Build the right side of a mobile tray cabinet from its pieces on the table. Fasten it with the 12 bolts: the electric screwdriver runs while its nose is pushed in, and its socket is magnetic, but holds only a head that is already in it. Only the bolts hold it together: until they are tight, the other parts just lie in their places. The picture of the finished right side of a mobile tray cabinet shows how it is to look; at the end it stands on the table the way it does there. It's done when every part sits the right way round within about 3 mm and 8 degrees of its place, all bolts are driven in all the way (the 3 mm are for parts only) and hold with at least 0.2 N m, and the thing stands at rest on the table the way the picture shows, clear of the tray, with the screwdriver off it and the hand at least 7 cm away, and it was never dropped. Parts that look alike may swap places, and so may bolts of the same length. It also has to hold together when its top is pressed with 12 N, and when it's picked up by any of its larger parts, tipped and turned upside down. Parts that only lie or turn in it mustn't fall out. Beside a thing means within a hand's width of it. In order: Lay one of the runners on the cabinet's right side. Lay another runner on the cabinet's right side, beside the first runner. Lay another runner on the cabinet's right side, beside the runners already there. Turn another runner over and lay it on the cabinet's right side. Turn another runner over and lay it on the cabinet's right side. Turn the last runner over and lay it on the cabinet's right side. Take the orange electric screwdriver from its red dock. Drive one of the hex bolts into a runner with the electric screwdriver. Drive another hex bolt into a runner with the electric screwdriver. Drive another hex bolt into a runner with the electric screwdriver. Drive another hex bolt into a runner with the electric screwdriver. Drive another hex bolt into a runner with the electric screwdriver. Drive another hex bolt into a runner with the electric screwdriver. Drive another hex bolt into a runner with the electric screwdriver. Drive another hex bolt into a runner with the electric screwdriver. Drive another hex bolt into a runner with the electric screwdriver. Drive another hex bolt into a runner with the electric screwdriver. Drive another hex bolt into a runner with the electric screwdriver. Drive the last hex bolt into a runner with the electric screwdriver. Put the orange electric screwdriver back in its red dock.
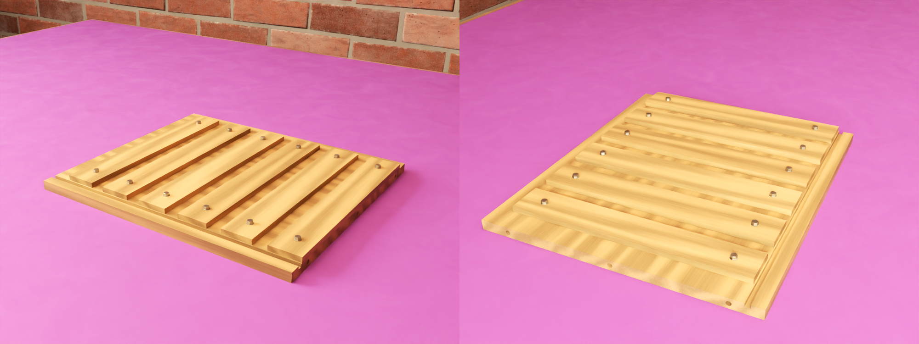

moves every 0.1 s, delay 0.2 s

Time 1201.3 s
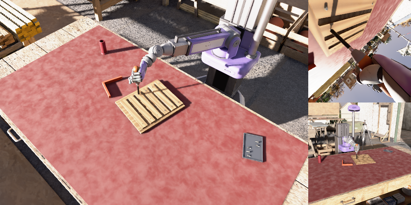C552 R460734477404512475527524407000t536565602i519531573m505529574r492526569l480527569e522721528

R500499501r500503484
R502499501m501500498
R503499500
R503499500
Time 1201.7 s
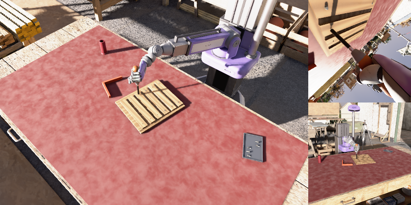C552 R460734478404513475528523407000t536565601i519531573m505529574r492526569l480527569e521721528

Ri501499490
R500499499
R498499498
hold
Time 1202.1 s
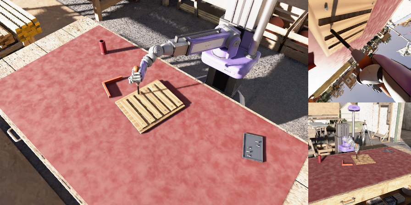C552 R461734478404512475527524407000t536565601i519531574m506529574r492526569l480527569e522721528

R499499500
R500499501
R500499502
hold
